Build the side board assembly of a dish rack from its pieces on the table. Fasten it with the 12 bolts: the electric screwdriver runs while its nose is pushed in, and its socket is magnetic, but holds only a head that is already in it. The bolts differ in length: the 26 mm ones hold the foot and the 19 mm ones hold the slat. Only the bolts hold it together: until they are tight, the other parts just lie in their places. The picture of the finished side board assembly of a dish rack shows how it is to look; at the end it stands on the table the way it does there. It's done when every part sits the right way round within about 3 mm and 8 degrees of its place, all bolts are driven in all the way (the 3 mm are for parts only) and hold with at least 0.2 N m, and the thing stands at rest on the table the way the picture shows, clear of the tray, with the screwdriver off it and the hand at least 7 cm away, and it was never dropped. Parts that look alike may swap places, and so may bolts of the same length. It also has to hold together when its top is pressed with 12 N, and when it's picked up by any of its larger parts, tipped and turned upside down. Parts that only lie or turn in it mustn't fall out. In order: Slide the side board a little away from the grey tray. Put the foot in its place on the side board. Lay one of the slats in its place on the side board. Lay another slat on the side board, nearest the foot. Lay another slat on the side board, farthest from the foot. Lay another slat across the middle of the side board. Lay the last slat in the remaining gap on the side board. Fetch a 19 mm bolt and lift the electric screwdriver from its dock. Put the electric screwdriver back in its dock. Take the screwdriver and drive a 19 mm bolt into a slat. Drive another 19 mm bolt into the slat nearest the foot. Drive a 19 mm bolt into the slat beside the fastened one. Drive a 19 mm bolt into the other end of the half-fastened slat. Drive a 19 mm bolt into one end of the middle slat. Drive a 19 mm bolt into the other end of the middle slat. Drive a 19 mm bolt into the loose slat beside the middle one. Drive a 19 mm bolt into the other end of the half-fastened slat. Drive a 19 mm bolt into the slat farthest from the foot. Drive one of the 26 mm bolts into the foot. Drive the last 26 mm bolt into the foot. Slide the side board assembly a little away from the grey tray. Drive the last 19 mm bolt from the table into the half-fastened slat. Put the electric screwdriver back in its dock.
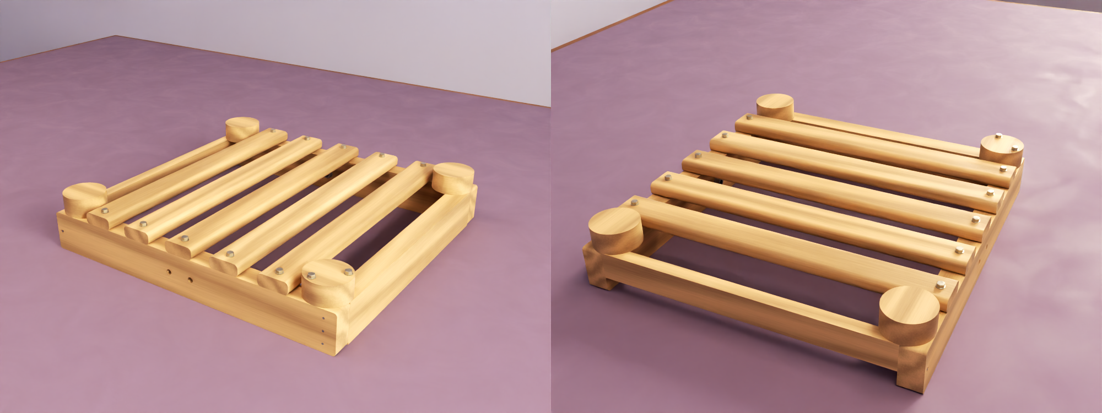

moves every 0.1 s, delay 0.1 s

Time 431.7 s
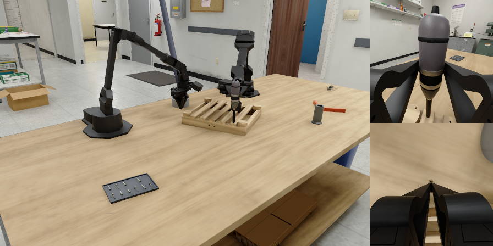C523 R496624593502600499546500589002 L552589530476500403403502524035

hold
hold
hold
hold
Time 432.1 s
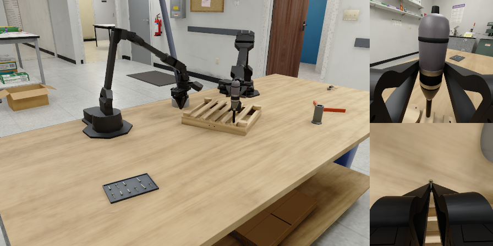C523 R496624593502600499546500589002 L552589530476500403403502524035

hold
hold
hold
hold
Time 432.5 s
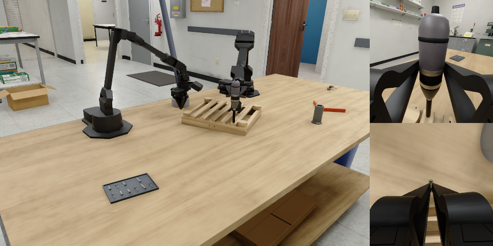C523 R496624593502600499546500589002 L552589530476500403403502524035

hold
hold
hold
hold
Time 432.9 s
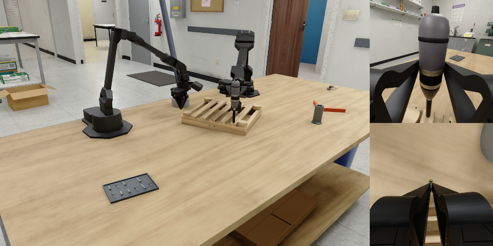C523 R496624593502600499546500589002 L552589530476500403403502524035

hold
hold
hold
hold
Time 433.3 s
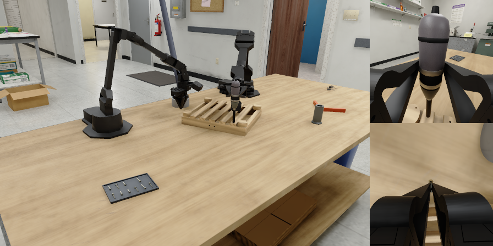C523 R496624593502600499546500589002 L552589530476500403403502524035

hold
hold
hold
hold
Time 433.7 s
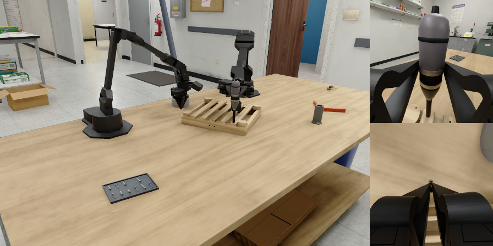C523 R496624593503600499546500589002 L552589530476500403403502524035

hold
hold
hold
hold
